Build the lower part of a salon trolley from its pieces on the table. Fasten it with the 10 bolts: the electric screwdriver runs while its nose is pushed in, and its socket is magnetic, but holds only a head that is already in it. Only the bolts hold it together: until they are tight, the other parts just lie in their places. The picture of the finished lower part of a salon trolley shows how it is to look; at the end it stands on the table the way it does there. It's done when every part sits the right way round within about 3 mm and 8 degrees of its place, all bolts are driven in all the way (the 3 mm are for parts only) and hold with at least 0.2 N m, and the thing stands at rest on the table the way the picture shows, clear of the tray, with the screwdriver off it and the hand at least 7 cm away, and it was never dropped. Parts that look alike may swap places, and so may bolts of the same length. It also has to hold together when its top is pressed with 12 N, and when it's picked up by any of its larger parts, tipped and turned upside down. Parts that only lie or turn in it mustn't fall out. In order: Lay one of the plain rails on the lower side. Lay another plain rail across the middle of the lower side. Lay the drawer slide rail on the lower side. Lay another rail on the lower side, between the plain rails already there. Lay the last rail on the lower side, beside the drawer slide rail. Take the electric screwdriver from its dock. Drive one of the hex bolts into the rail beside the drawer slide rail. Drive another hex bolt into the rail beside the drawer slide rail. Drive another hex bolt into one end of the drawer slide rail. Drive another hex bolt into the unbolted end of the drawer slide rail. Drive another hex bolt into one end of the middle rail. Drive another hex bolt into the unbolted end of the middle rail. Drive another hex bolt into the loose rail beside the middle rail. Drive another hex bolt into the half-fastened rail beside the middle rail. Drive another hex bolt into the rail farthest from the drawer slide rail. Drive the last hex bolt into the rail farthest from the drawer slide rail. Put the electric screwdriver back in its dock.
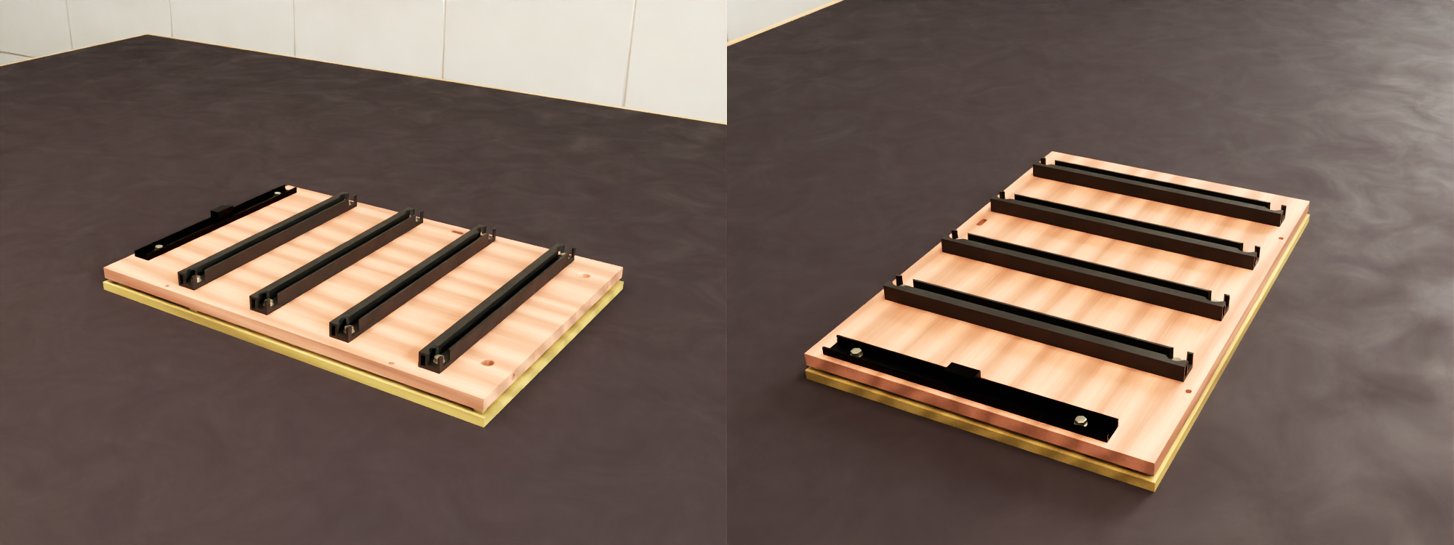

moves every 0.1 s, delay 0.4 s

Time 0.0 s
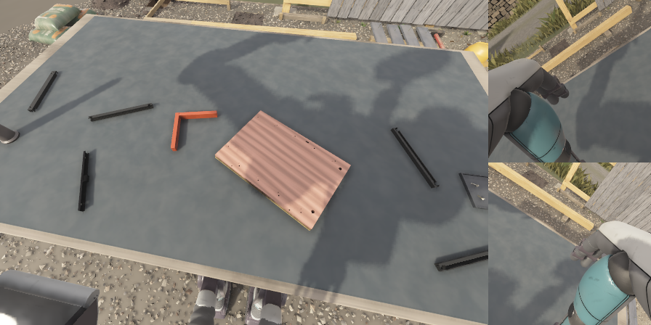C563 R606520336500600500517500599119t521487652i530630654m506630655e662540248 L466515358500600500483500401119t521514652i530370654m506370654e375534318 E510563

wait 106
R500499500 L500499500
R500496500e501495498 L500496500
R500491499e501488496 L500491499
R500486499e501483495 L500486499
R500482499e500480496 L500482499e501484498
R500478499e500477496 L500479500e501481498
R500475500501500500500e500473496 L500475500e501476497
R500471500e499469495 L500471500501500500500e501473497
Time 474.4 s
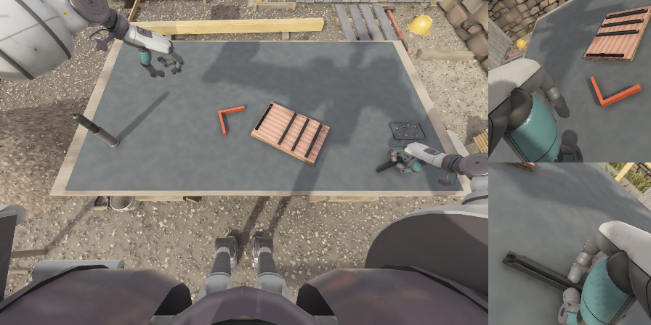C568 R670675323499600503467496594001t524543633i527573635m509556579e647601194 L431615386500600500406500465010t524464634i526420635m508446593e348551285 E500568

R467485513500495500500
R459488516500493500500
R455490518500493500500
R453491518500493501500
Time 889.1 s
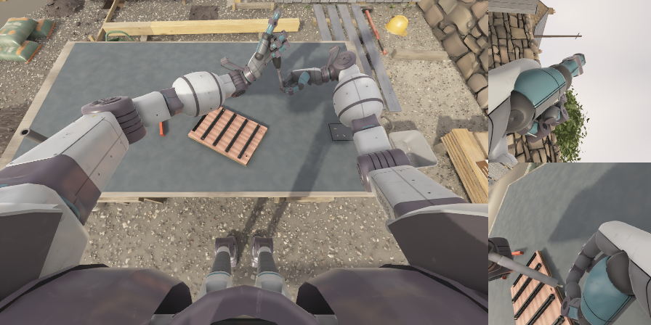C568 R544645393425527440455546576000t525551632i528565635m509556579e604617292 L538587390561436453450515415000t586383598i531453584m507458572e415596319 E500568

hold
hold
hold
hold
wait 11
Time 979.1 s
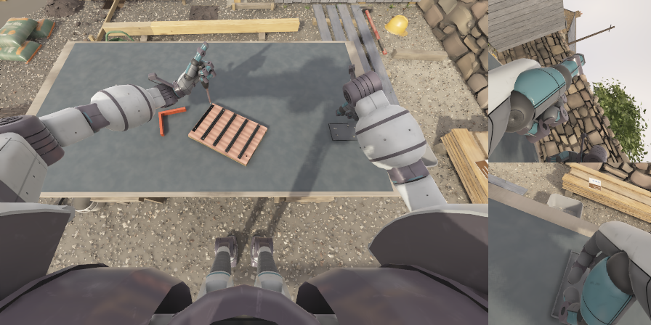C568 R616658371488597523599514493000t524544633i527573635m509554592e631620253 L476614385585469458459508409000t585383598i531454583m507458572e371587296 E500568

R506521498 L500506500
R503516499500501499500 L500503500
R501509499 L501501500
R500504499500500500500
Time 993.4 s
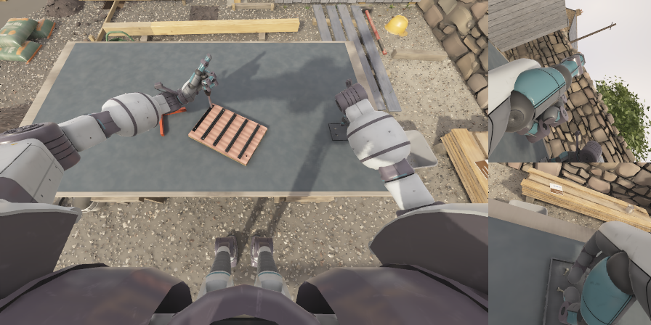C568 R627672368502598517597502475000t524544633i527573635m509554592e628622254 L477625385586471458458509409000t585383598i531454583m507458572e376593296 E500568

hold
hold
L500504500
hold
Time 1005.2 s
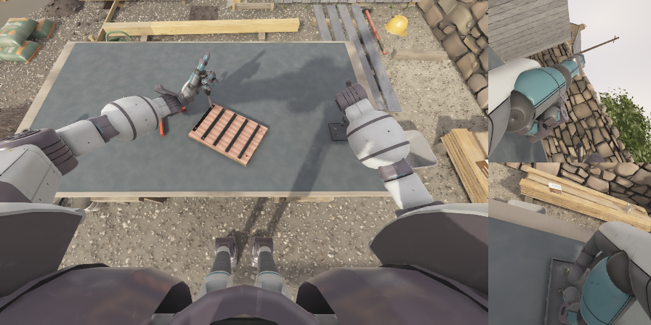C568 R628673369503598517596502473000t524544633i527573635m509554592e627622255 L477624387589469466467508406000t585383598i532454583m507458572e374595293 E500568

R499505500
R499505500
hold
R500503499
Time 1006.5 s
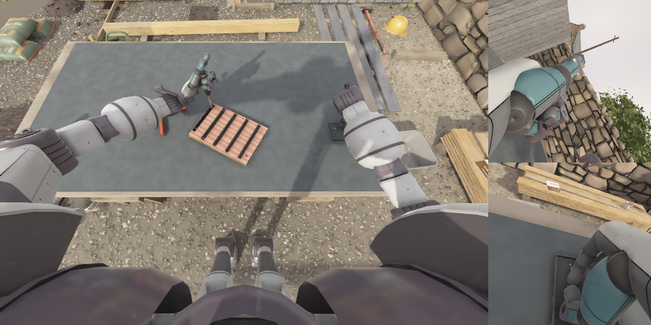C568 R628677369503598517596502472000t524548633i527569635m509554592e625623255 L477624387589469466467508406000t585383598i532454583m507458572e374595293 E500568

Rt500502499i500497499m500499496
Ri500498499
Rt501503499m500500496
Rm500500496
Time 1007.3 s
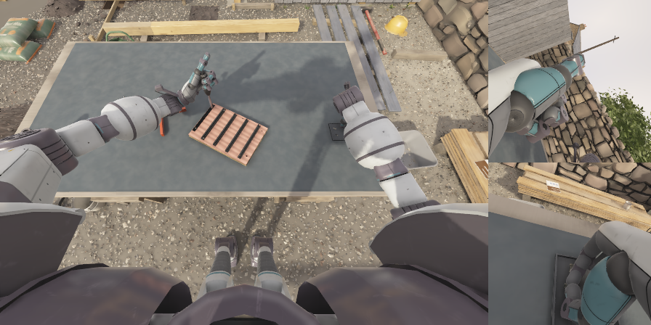C568 R628677369503598517596502472000t524549632i528566634m509554588e625623255 L477624387589469466467508406000t585383598i532454583m507458572e374595293 E500568

hold
Rm500501498
Rm500501498
Rm500502498
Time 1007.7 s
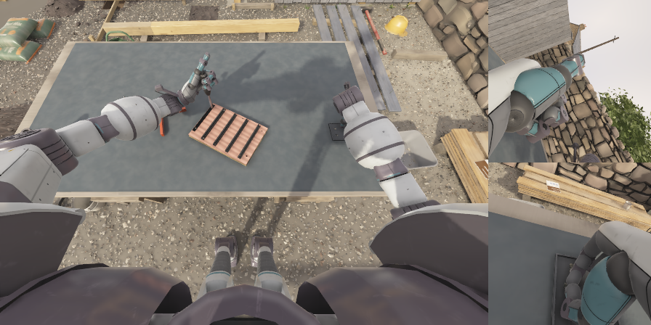C568 R628677369503598517596502472000t524550632i528566634m509554583e625623255 L477624387589469466467508406000t585383598i532454583m507458572e374595293 E500568

hold
hold
hold
hold
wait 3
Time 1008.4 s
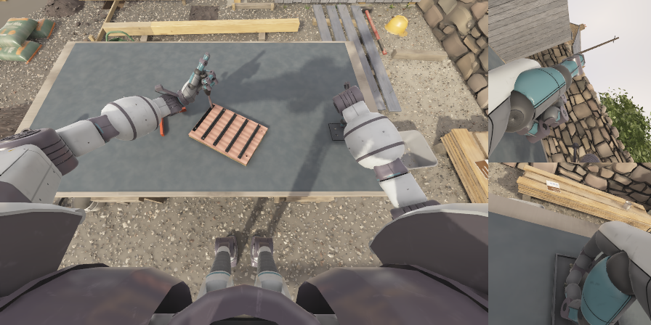C568 R628677369503598517596502472000t524550632i528566634m509556578e625623255 L477624387589469466467508406000t585383598i532454583m507458572e374595293 E500568

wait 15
R500501500 L500499500
L501498501
R500498500 L501495501
R500494500 L501492500
R500488500 L500490499
R499483500501499501500 L500488499
R496480501501498502500 L501487499
R489480502503495503500e508495497 L502486499
R482482503505492504500 L504485499501501500500
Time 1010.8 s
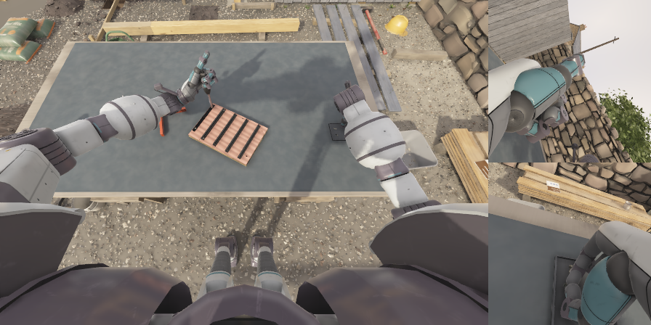C568 R628675369503598517596502472000t524550632i528566635m509556578e625623255 L477621387589469466467508406000t585383598i532454583m507458572e373594292 E500568

R475486504507489505500 L506484499501501499500
R470489506508487507500 L509484498501501498500
R468491506508485508500 L510485497501502498500
R467492506509485508500t500503499e505500485 L510484498501502498500
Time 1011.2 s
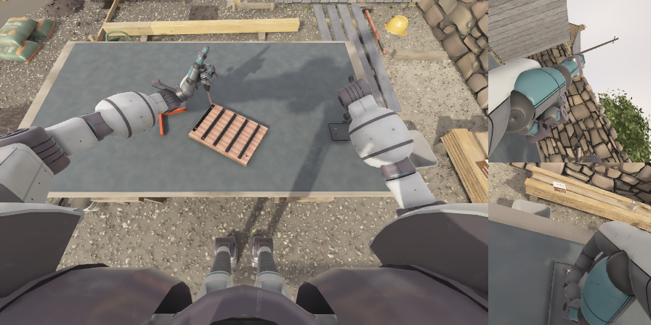C568 R623666370498598522598507479000t524550632i528566635m509556578e629621253 L478615386589468466467508406000t585383598i532454583m507458572e371591292 E500568

R468493506509485508500 L510482498501501498500
R468493506509485508500i500497499 L509482498501501498500
R469492507510485508500 L508482498501501498500
R469493507510485508500e504499487 L509483498501501498500
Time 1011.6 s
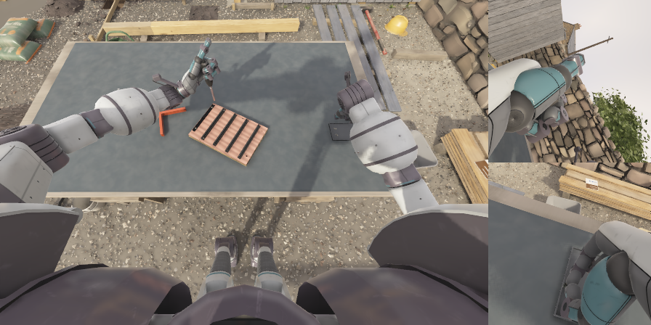C568 R611662372485594530599517498000t524550632i528566635m509556578e629622249 L481609386587466464465510407000t585383598i532454583m507458572e371591293 E500568

R469493507510485508500 L509484497501501498500
R469493507509485509500 L510483497501501498500
R469493508509486509500 L510484497501501498500
R469492509510486508500e503499494 L509484498501501499500
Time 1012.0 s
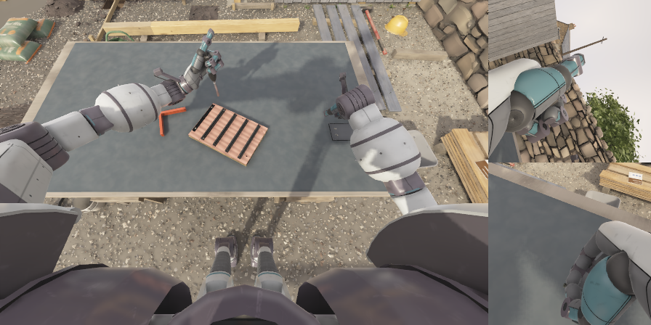C568 R595658376465586537593527525000t524550633i528566635m509556578e631622243 L485600385585463462464513408000t585383598i532454583m507458572e372590294 E500568

R468493510510485508500 L509483498501502499500
R468494511509485508500 L509483498502502498500
R468495510509485509500 L510484498502501498500
R468496510510485509500 L511485498501501498500e503497506
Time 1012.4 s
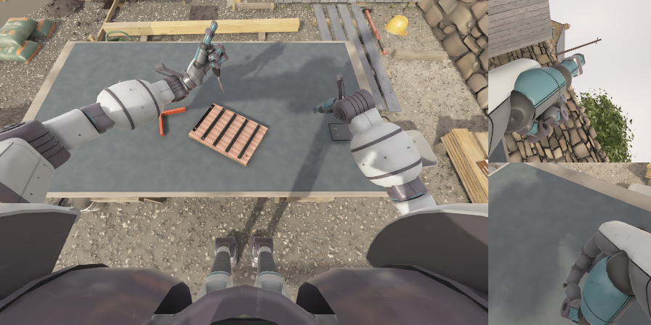C568 R582655379450578538584532545000t524550633i528566635m509556578e631622241 L489594384583461460463515408000t585383598i532454583m507458572e372590295 E500568

R467495511510485508500 L511483498501501498500
R467496511510485508500 L510483498501501498500
R467496510509485509500e502495511 L509483498501501498500
R467498508509485509500 L509483497501501498500
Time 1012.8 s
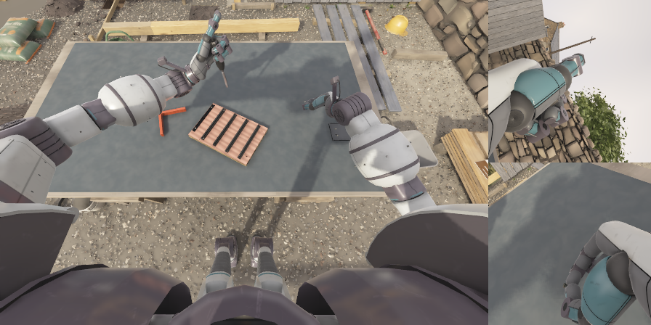C568 R566651383432565534565533569000t524550633i528566635m509556578e631622241 L493586383581459457461518410000t585383598i532454583m507458572e373589297 E500568

R468496509509486508500 L510482497501501498500
R468498508509486508500 L510484497501501498500
R468497510509485508500 L510483498501501498500
R469497511509485508500 L510483498501502498500
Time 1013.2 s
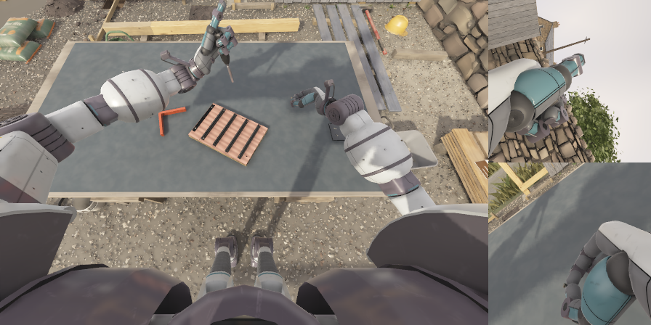C568 R550649388418552525544529585000t524550633i528566635m509556578e632621246 L498579382578456456461521410000t585383598i532454583m507458572e375588299 E500568

R471498512509486508500 L510483498
R471499511509486508500 L510483498501501498500
R470498511509486508500 L509483497501501498500
R469496511508486508500 L508484497501501498500
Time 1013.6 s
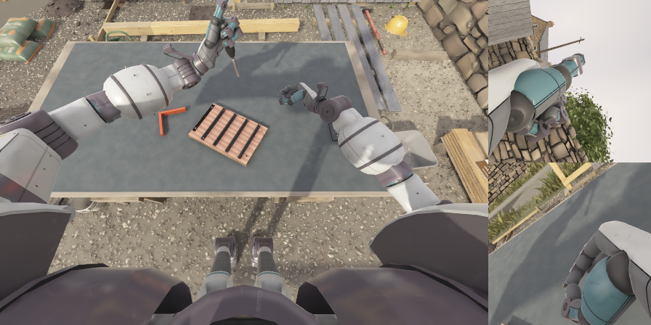C568 R536647391409541512522521595000t524550633i528566635m509556578e632617257 L502572381576454453459523411000t585383598i532454583m507458572e377588301 E500568

R471496510508488507500 L507485497
R477497508507490505500 L506488497501501499500
R485499504504494503500 L504492498
R492499503502497502500t501504498 L503495500501500500500
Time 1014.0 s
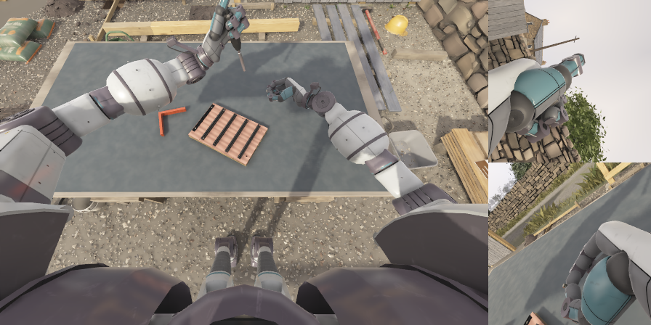C568 R523646394404529496499510600000t524550633i528566635m509556578e622621266 L505565380573452452459525412000t585383598i532454583m507458572e379588303 E500568

L501497500501500500500
hold
hold
L500500500
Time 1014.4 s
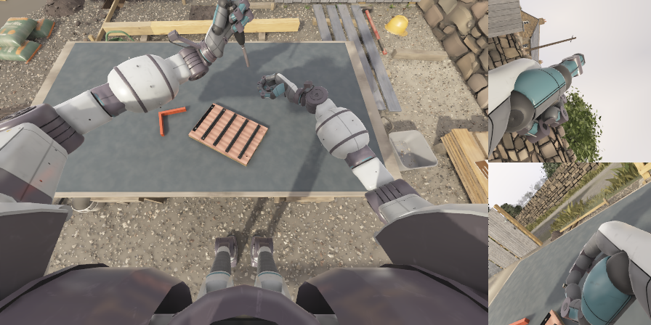C568 R516645396404524488489502599000t524550633i528566635m509556578e612626270 L507561379572452451458526413000t585383598i532454583m507458572e380587304 E500568

hold
hold
hold
hold
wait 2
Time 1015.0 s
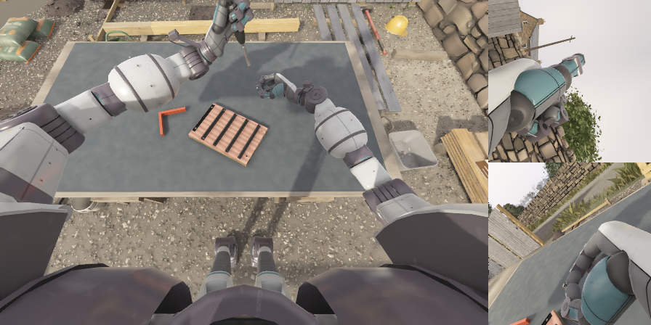C568 R515645397404524488488502599000t524550633i528566635m509556578e611626271 L507561379572451451458526413000t585383598i532454583m507458572e380587304 E500568

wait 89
Ri500498499
hold
hold
hold
hold
hold
hold
hold
hold
hold
hold
hold
hold
hold
hold
hold
hold
hold
hold
hold
hold
hold
hold
L501501500
L503506501500498500500
L506514503499497500500
L510523505499495500500
L513529506499493500500
L516536506498492501500
L516535505498493501500
L513530504499494500500
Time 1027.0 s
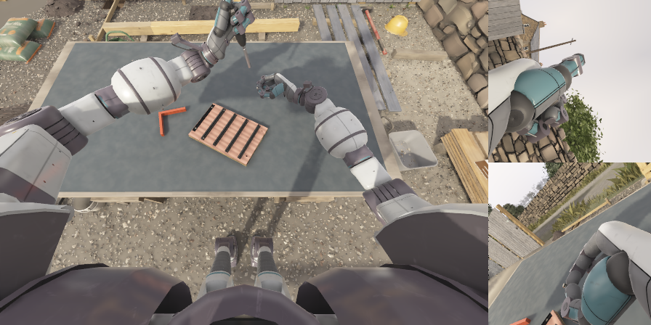C568 R515645397404524488488502599000t524550633i528566635m509556578e611626271 L509565380573451453460526412000t585383598i532454583m507458572e381590304 E500568

L509524503
L507518501500498500500
L505512500
L503507500
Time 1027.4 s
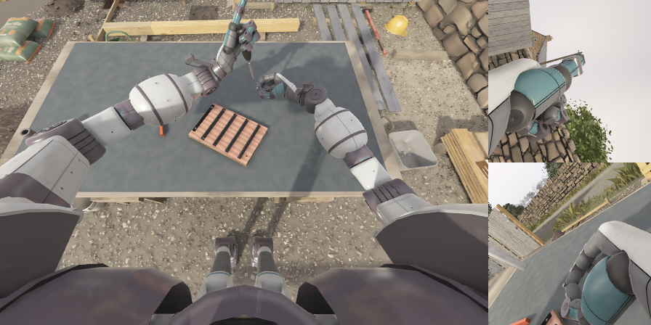C568 R515645396404524488488502599000t524550633i528566635m509556578e611626270 L515579383578450461469523408000t585383598i532454583m507458572e388600301 E500568

L501504500500500501500
hold
hold
hold
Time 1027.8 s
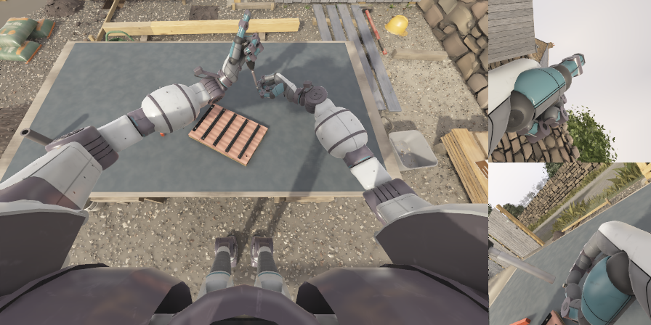C568 R515645397404524488488502599000t524550633i528566635m509556578e611626271 L518587384578449465473523407000t585383598i532454583m507458572e393605300 E500568

R500499500
hold
hold
hold
hold
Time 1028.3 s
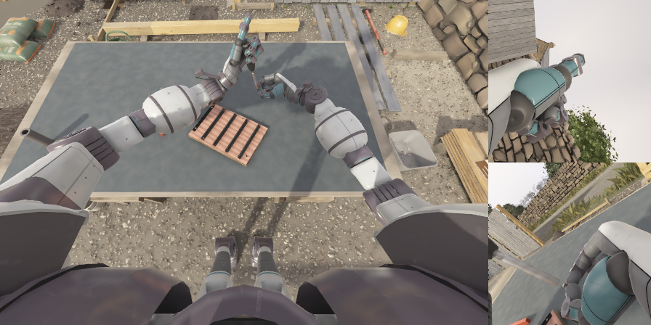C568 R515645397404524488488502599000t524550633i528566635m509556578e611626271 L518588384579449465473523406000t585383598i532454583m507458572e393605300 E500568

hold
hold
hold
hold
hold
hold
hold
hold
hold
hold
hold
hold
hold
hold
hold
hold
Ri500498500
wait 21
L501501500
L501503501
L501504501
L501503501
L501502500
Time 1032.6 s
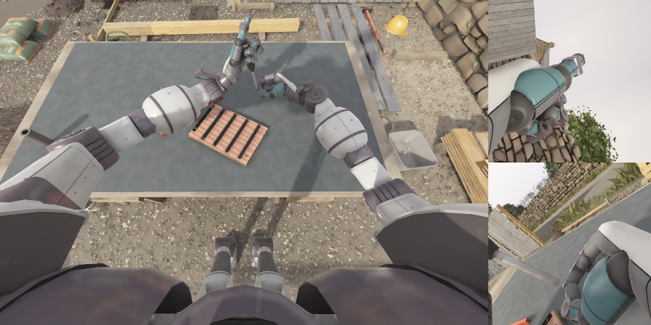C568 R515644397404524488488502599000t524550633i528565635m509556578e611626271 L518588384579449465473523407000t585383598i532454583m507458572e393605300 E500568

hold
L500501500
L501501500
L501501500
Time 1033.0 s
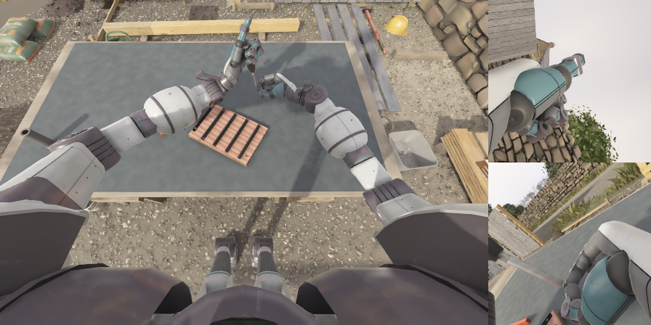C568 R515644397404524488488502599000t524550633i528565635m509556578e611626271 L519590385579449465473523407000t585383598i532454583m507458572e394605300 E500568

hold
L500500500
L501500500
hold
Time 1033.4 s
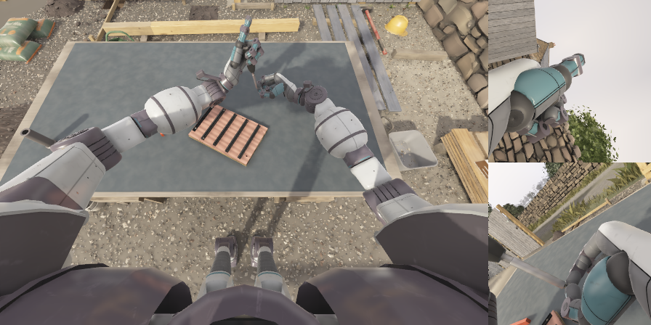C568 R515644397404524488488502599000t524550633i528565635m509556578e611626271 L519590385579449465473523407000t585383598i532454583m507458572e394606300 E500568

hold
Rm500500501
Rm500499502
Rm500499503 L500498499
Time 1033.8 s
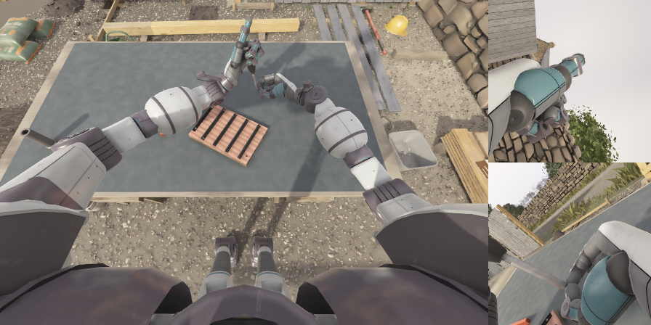C568 R515645397404524488488502599000t524550633i528565635m509556578e611626271 L519591385579449465473523406000t585383598i532454583m507458572e395606300 E500568

L500496499
L499494499
Ri500499500m500500501 L498493499
L498493499
Rt500502499i500497498 L499494500
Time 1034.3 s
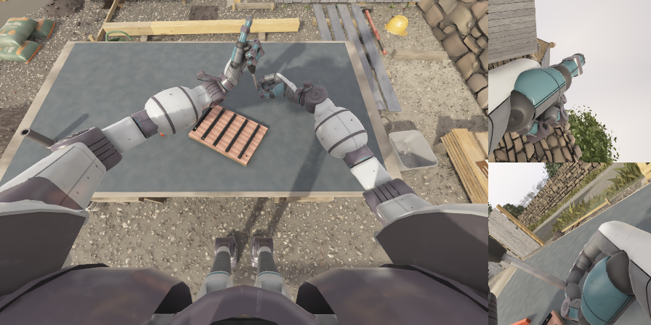C568 R515644397404524488488502599000t524550633i528565635m509555581e611626271 L519590385579449465473523406000t585383598i532454583m507458572e395606300 E500568

Ri501496498 L499495500
Rt501503499m500500498
Rm500501498
Rm500501498
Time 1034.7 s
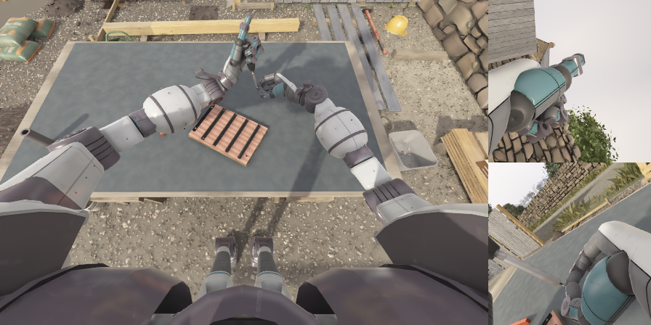C568 R515644397404524488488502599000t524551632i528565635m509555582e611626271 L518588385579449465473523406000t585383598i532454583m507458572e393605300 E500568

R500500499t500503499 L500499500
hold
Rm500499500
Rm500499501
Rm500499502
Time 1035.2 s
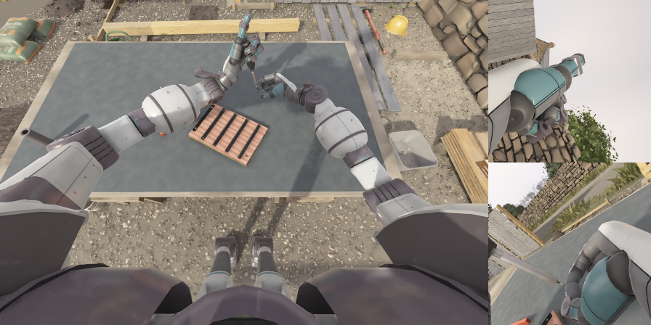C568 R515644397404524488488502599000t524551632i528564635m509556580e611626271 L518587385579449465473523407000t585383598i532454583m507458572e393605300 E500568

hold
hold
Rm500500501
hold
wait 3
